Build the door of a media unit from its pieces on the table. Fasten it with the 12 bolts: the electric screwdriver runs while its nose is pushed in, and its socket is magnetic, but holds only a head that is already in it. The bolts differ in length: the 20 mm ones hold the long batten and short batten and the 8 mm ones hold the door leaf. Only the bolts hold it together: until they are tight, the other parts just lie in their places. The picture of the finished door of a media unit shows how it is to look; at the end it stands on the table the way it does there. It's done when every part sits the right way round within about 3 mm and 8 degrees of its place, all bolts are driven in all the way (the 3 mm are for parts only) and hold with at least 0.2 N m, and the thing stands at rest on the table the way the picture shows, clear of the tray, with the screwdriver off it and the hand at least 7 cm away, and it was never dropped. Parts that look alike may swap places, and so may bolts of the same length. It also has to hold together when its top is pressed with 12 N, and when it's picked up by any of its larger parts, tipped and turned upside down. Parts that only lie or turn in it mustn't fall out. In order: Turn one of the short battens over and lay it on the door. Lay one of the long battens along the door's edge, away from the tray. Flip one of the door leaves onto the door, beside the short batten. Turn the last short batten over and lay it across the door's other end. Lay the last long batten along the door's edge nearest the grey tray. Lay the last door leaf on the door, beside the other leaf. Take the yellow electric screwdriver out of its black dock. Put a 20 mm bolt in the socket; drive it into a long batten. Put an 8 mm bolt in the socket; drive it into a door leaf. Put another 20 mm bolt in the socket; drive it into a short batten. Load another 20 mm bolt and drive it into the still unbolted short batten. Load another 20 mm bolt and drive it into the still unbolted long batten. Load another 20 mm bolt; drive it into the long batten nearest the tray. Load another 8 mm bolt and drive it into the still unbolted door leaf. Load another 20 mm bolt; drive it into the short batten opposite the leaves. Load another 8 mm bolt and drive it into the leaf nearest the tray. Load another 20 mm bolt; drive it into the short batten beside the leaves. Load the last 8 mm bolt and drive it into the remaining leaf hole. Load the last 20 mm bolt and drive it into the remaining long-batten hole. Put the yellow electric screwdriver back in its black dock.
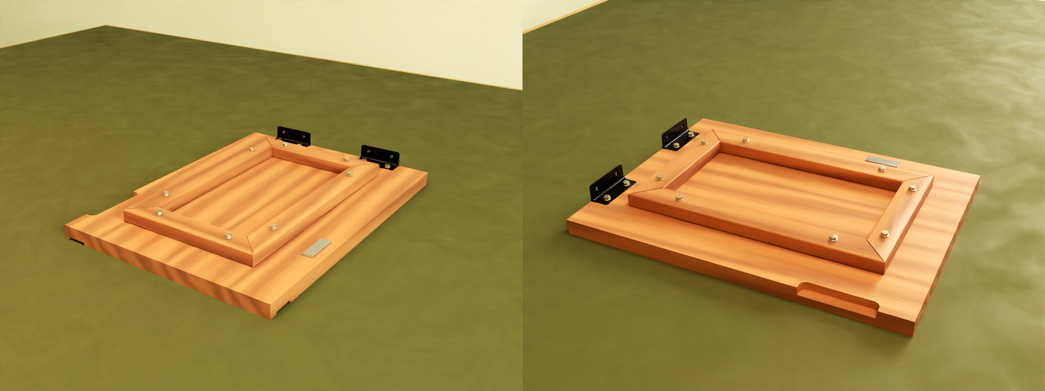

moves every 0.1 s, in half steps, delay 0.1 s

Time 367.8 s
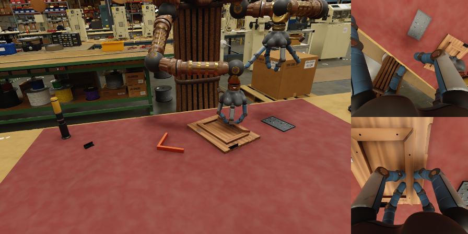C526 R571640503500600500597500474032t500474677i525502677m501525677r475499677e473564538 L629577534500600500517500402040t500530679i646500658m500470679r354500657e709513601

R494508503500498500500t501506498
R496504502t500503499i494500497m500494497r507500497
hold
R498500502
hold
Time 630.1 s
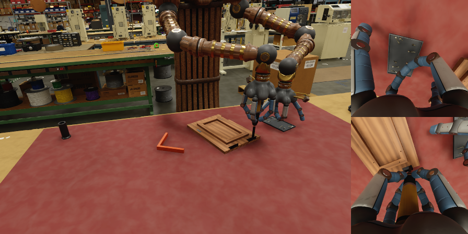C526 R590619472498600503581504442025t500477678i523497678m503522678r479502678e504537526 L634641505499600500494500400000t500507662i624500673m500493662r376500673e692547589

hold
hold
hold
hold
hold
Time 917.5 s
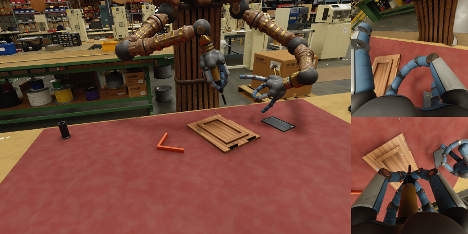C526 R555591510527596498573478436025t500477679i522498678m502522678r479504678e438544541 L607615534432549555548473583000t500507662i624500673m500493662r376500673e687562593

R509496440498490534500t498527483
R505496461499494524500t498527483
R502498480498496514500t498527483
Rt498527483
R496496500t498527483
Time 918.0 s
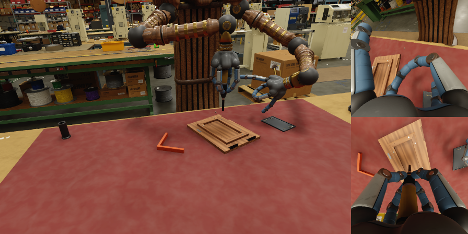C526 R557591496499600499582500442025t500477679i522498678m502522678r479504678e458529528 L607615534432549555548473583000t500507662i624500673m500493662r376500673e687562593

Rt498527483
Rt498527483i466502477
Rt498527483
Rt498527483
Rt498527482
Rt498527482
Rt498527483
Rt498527483
Rt498527483
Rt498527483
Rt498527483
Rt498527483
Rt498527483
Rt498527483
Rt498527483
Rt498527483
Rt498527483
Rt498527483
Rt498527483
Rt498527483
Rt498527483
Rt498527483
Rt498527483
Rt498527483
Rt498527483
Rt498527483
Rt498527483
Rt498527483m497465476
Rt498527483
Rt498527483
Rt498527482
Rt498527482
Rt498527483
Rt498527483
Rt498527483
Rt498527483
Rt498527483
Rt498527482
Rt498527482
Rt498527483
Rt498527483
Rt498527483
Rt498527482
Rt498527482
Rt498527483
Rt498527483
Rt498527483
Rt498527483
Rt498527483
Rt498527483
Rt498527483
Rt498527483
Rt498527483
Rt498527483
Rt498527483
Rt498527483
Rt498527483
Rt498527483
Rt498527483
Rt498527483
Rt498527483
Rt498527483
Rt498527483
Rt498527483
Rt498527483
Rt498527483
Rt498527483
Rt498527483
Rt498527483
Rt498527483
Rt498527483
Rt498527483
Rt498527483
Rt498527483
Rt498527483
Rt498527483
Rt498527483
Rt498527483
Rt498527483
Rt498527483m496465477
Rt498527483
Rt498527483
Rt498527483
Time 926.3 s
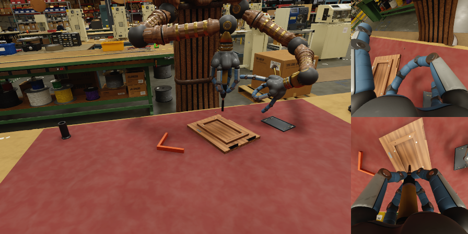C526 R557591495499600498582500443025t500477678i522498678m502522678r479504678e458529528 L607615534432549555548473583000t500507662i624500673m500493662r376500673e687562593

Rt498527483
Rt498527483
Rt498527483
Rt498527483
Rt498527483 L494500503498500498500i501500499r499500499
Rt498527483 L487504508493502495500t500501499i508500495m500500498r492500495e502492496
Rt498527483i467501478 L475508513485504492500t500505500i516500489m500496500r484500490
Rt498527483 L458514521476508487500t500506501i516500489m500494501r484500489
Rt498527483 L441522529467510480500t500505501i514500490r487500490
Rt498527483 L428524535461514475500i509500493r491500493e505484495
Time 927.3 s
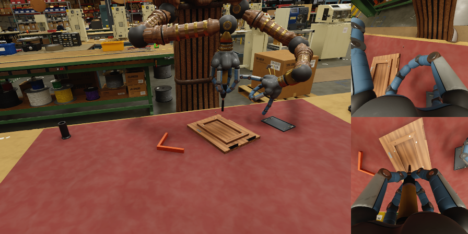C526 R557591495499600498582500443025t500477678i522497678m502522678r479504678e458529528 L600619537439561550550480584003t500512663i639500663m500489662r361500663e689561595

Rt498527483 L420526538456516471500
Rt498527483 L416528538456518469500m500499500
Rt498527483 L414530539456520469500i502500498
Rt498527483 L412528537458522467500e457468429
Rt498527483 L414530539460522467500
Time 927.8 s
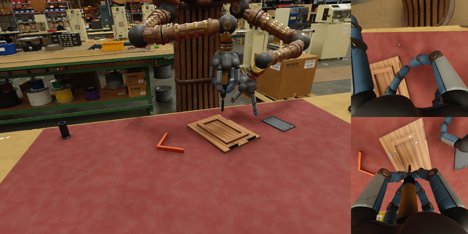C526 R557591495499600498582500443025t500477678i522497678m502522678r479504678e458529528 L581627545465589530560496580007t500513663i644500659m500487663r354500657e687556589

Rt498527483 L422534538464522466500
Rt498527483 L434536534468518472500
R500496502t498527483 L449532526475514477500
Rt498527483 L466528520484510484500
Rt498527483 L481522512491506491500
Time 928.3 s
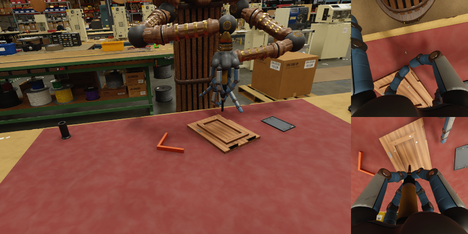C526 R557591495499600498582500443025t500477678i522497678m502522678r479504678e458529528 L563637552496600504573500568007t500513663i644500659m500487663r354500657e667552568

Rt498527483 L493516507
Rt498527483
Rt498527483
Rt498527483
Rt498527483
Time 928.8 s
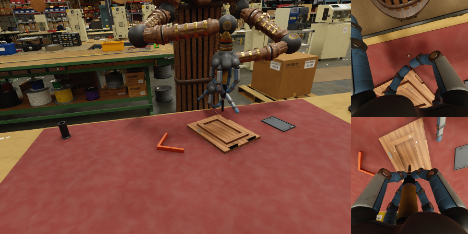C526 R557591495499600498582500443025t500477678i522497678m502522678r479504678e458529528 L560641554500600500575500566007t500513663i644500659m500487663r354500657e662553566

Rt498527483
Rt498527483
Rt498527483
Rt498527483
Rt498527483
Rt498527483
Rt498527483
Rt498527483
Rt498527483
Rt498527483
Rt498527483
Rt498527483 L500500502
Rt498527483 L500504504
Rt498527483 L500510504500496500500
Rt498527483 L500518504500490500500e496510500
Rt498527483 L500528504500486500500
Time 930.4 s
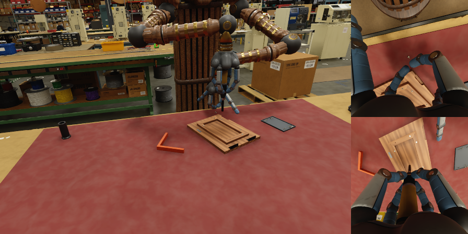C526 R557591495499600498582500443025t500477678i522497678m502522678r479504678e458529528 L560642554500600500573500568007t500513663i644500659m500487663r354500657e662554567

Rt498527483 L500530502498486500500
Rt498527483i467502478 L500528502498488500500
Rt498527483 L500524504500492500500
Rt498527483 L500518504500494500500
Rt498527483 L500510502
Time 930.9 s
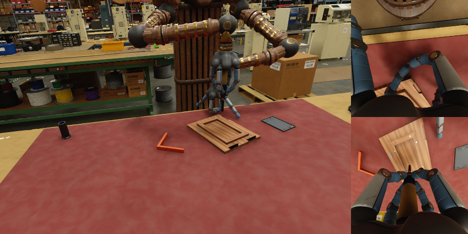C526 R557591495499600498582500443025t500477678i522498678m502522678r479504678e458529528 L560651554500600500565500576007t500513663i644500659m500487663r354500657e661560569

Rt498527483 L500504502
Rt498527483 L500502502
Rt498527483
Rt498527483
Rt498527483
Rt498527483
Rt498527483
Rt498527483 L500502502
Rt498527483 L500504502
Rt498527483 L500506502
Rt498527483
Rt498527483 Lm500499501
Rt498527483
Rt498527483
Rt498527483 Lt500501502m500499502
Rt498527483
Rt498527483 L500502502
Rt498527483 L500500502
Rt498527483 L500498502
Rt498527483
Rt498527483
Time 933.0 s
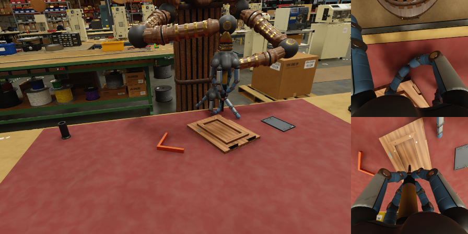C526 R557591495499600498582500443025t500477678i522498678m502522678r479504678e458529528 L560651554500600500565500576006t500513663i644500659m500487663r354500657e661560569

Rt498527483 Lt500501501
Rt498527483
Rt498527483
Rt498527483 Lt500497500i502500498m500503500
Rt498527483 Lt500495500m500505500
Rt498527483 Lt500494500m500506500
Rt498527483 Lt500499499m500501499
Rt498527483 Lt500499499i501500499m500502499r502500501
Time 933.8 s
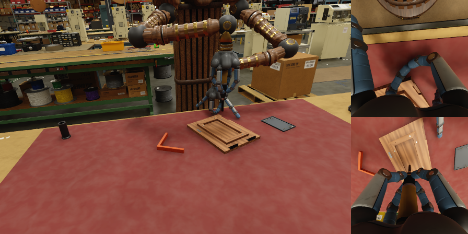C526 R557591495499600498582500443025t500477678i522498678m502522678r479504678e458529528 L560651554500600500565500576000t500508663i643500660m500492663r354500657e661560569

Rt498527483 Lt500499499m500502499r502500502
Rt498527483 Li500500499r503500503
Rt498527483 Li501500499r504500503
Rt498527483m496466477 Li501500499r502500502
Rt498527483 Lt500498498i501500499m500504497r502500501
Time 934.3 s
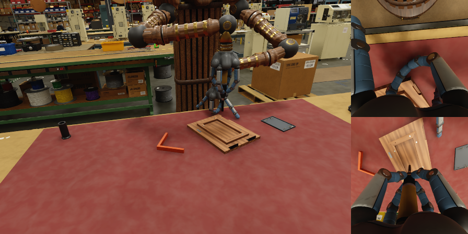C526 R557591495499600498582500443025t500477678i522498678m502522678r479504678e458529528 L560651554500600500565500576000t500508663i640500663m500493663r359500661e661560569

Rt498527483 Lt500497498i499500501r506500505
Rt498527483 Li497500502r506500505
Rt498527483 Li497500502r503500503
Rt498527483 Li497500502r503500502
Rt498527483 L500496502i495500504
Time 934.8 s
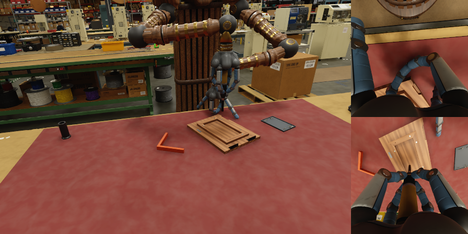C526 R557591495499600498582500443025t500477678i522498678m502522678r479504678e458529528 L560651554500600500565500576000t500507663i635500666m500493663r363500665e661560569

Rt498527483 L500488502i494500504r505500504
Rt498527483 L498478502i496500503r506500504
Rt498527483 L500470502i500499500
Rt498527483 L502464504i499500500r501500501e505478491
Rt498527483 L502466504i500500499r503500501
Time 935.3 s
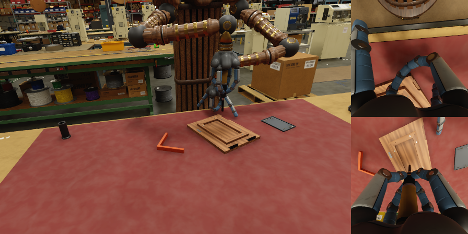C526 R557591495499600498582500443025t500477678i522498678m502522678r479504678e458529528 L560645555500600500565500576000t500507663i631500670m500493663r369500669e662557568

Rt498527483 L500476502i499500500r502500501
Rt498527483 L500486502i496500502r501500500
Rt498527483 Li494500504r504500502
Rt498527483
Rt498527483 Lr505500503
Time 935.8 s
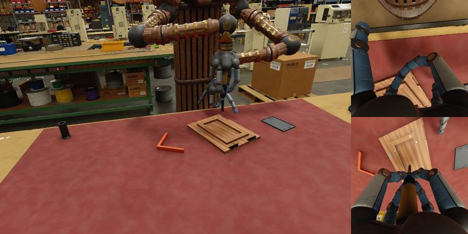C526 R557591495499600498582500443025t500477678i522498678m502522678r479504678e458529528 L560641555500600500565500576000t500507663i626500672m500493663r373500671e662556567

Rt498527483 L500498502
Rt498527483
Rt498527483 Li500500499
Rt498527483
Rt498527483
Rt498527483
Rt498527483
Rt497527483 Li500500501
Rt497527483
Rt497527483
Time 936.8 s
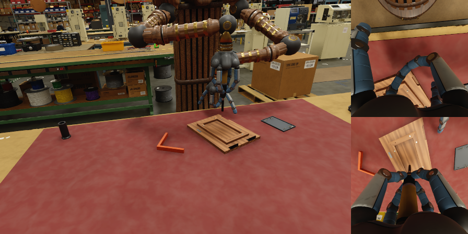C526 R557591495499600498582500443025t500477678i522498678m502522678r479504678e458529528 L560641555500600500565500576000t500507663i625500673m500493663r376500673e662556567

Rt497527483
Rt497527483
Rt497527483 Li500500499
Rt497527483
Rt497527483
Rt497527483
Rt497527483 L500496502
Rt497527483 L500490502i500500501
Rt497527483 L502480502
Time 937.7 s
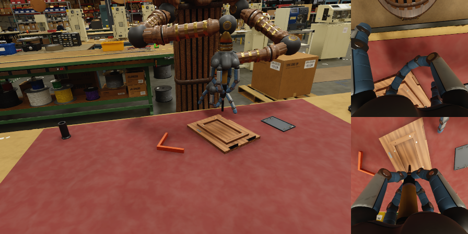C526 R557591495499600498582500443025t500477678i522498678m502522678r479504678e458529528 L560641555500600500565500576000t500507663i624500672m500493663r376500673e662556567

Rt497527483 L504466500500500502500
Rt497527483 L510454497505498505500
Rt497527483 L519444494511496511500
Rt497527483 L533438486516492516500i500500499
Rt497527483 L551446474525488525500e577492555
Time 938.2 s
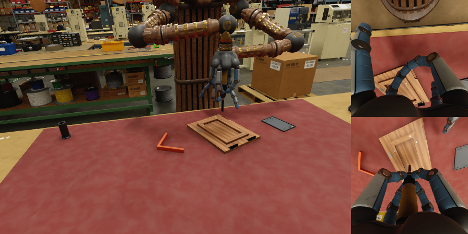C526 R557591495499600498582500443025t500477678i522498678m502522678r479504678e458529528 L563629553494600505563500577000t500507663i624500673m500493663r376500673e668552569

Rt497527483 L566462464534484534500
Rt497527483 L579480456541482541500
Rt497527483 L585492453548480545500
Rt497527483 L589496453552480546500i499500501
Rt497527483 L585496453552482544500
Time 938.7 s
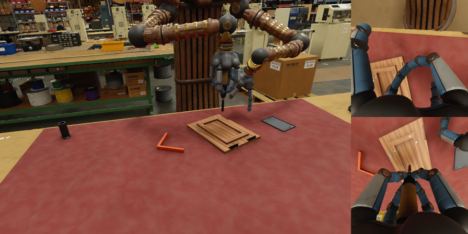C526 R557591495499600498582500443025t500477678i522498678m502522678r479504678e458529528 L584621542454580538551488585000t500507662i624500672m500493663r376500673e687560592

Rt497527483 L574492461545486537500
Rt497527483 L559490469538490530500e479518490
Rt497527483 L540492479529492521500
Rt497527483 L525494487520496512500
Rt497527483 L512496497511498505500
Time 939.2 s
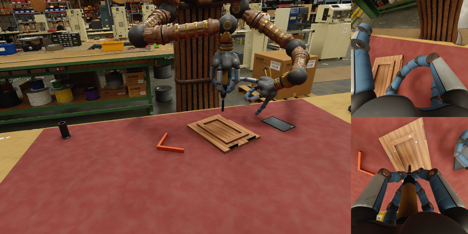C526 R557591495499600498582500443025t500477678i522498678m502522678r479504678e458529528 L598618535432551553547475584000t500507662i623500673m500493663r376500673e685565594

Rt497527483
Rt497527483i467501478
Rt497527483
Rt497527483
Rt497527483
Rt497527483
R495496509500502496500t497527483
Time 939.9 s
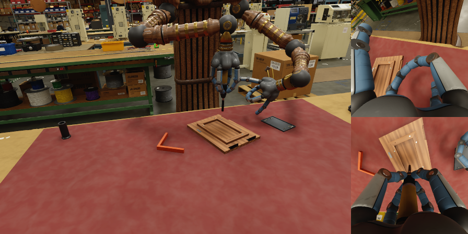C526 R557591495499600498582500443025t500477678i522497678m502522678r479504678e458529528 L599618534432549554547473584000t500507662i623500673m500493663r376500673e684565593

R490496521501504488500t497527483
R481500541499506476500t497527483
R469502560498508464500t497527483e401564560
R464504571499510456500t497527483
R464502573501512456500t497527483
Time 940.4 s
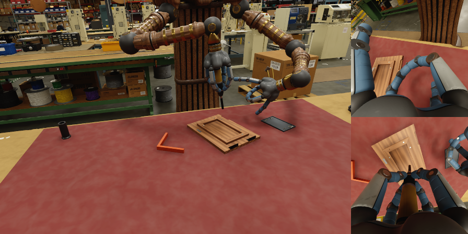C526 R553592505519598497577483438025t500477678i522497678m502522678r479504678e444537536 L599618534432549554547473584000t500507662i623500673m500493663r376500673e684566593

R468504570503510455500t497527483e407596614
R472504566503510457500t497527483
R473502562503508461500t497527483
R475502559504506463500t497527483
R477502559504506465500t497527483e452560623
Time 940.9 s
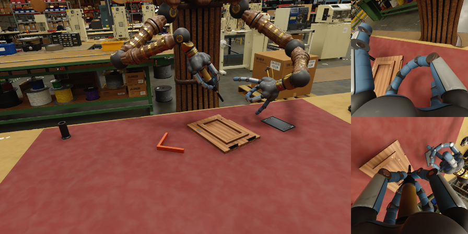C526 R546592523555583494558456432025t500477678i522497678m502521678r479504678e420563568 L598618534432549554547473584000t500507662i623500673m500493663r376500673e684565593

R479504561504506465500t497527483e446530619
R479504561504506463500t497527483e444512620
R480504553504506465500t497527483e457510612
R481502541505504473500t497527483
R487502526504502483500t497527483
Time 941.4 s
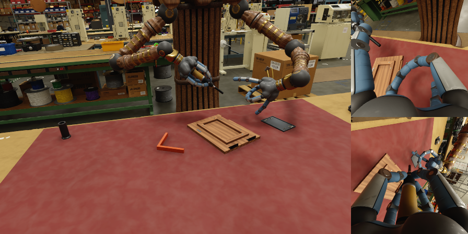C526 R542593537579561492537442427025t500477678i522497678m502521678r479504678e406574602 L598618534432549554547473584000t500507662i623500673m500493663r376500673e684566593

R495500513t497527483
Rt497527483
Rt497527483
Rt497527483
Rt497527483
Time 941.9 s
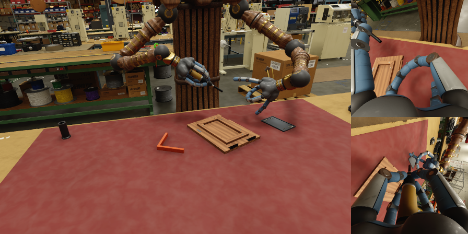C526 R541593539582557492533441426024t500477678i522497678m502521678r479504678e406576611 L598618534432549554547473584000t500507662i623500673m500493663r376500673e684566592

Rt497527483
Rt497527483
Rt497527483
Rt497527483
Rt497527483
Rt497527483
Rt497527483
Rt497527483
Rt497527483
Rt497527483
Rt497527483 Lm500504497
Rt497527483i468502478
Rt497527483
Rt497527483r540493470
Rt497527483
Rt497527483
Rt497527483
Rt497527484i468502479
Rt497527484
Rt497527483
Rt497527483
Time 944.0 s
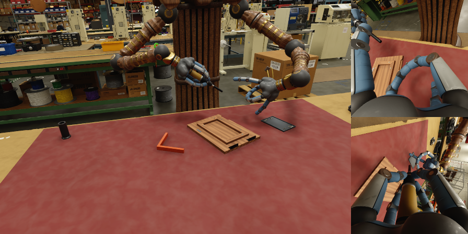C526 R541593539582557492534442426025t500477679i522497677m502521678r479504678e405576611 L598618534432549554547473584000t500507662i623500673m500493663r376500673e684566592

Rt497527483
Rt497527483
Rt497527483
Rt497527483
Rt497527483
Rt497527483
Rt497528483
Rt497528483
Rt497527483
Rt497527483
Rt497527483
Rt497527483
Rt497527482
Rt497527482
Rt497527483
Rt497527483
Rt497527483i468501479m497467478
Rt497527483
Rt497527483
Rt497527483
R510496503500500502500t497527483 L500498502500502500500
R524494501501500506500t497527483 L498498502500504500500
R546490498501500510500t497527483 L498498502502504500500
R566488496499500512500t497527483 L498498502502504500500
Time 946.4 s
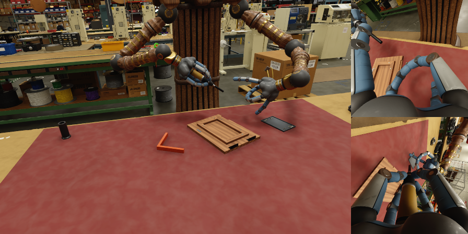C526 R543593539581558492535442426024t500477678i522497677m502521678r479504678e406576607 L598618534433549555548472583000t500507662i623500673m500493663r376500673e683565592

R580488496500500514500t497527483
R584488496502500514500t497527483 L500498504
R576488495501500510500t497527483
R560490497t497527483
R540494499498502500500t497527483
